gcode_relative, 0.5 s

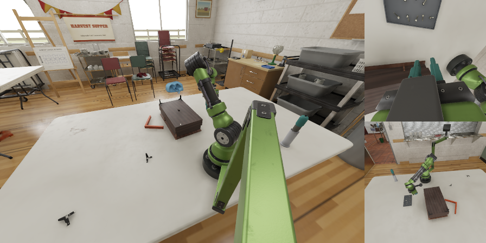R 145 -321 126, -17 33 -93, -90 32 28, 27. Camera 16 421 561, 33 -73 -60, -91 -41 0

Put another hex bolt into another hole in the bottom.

G91 G1 X-34.0 Y-46.2 Z-47.1 A-5.9 B-8.7 C-34.0 S23.9
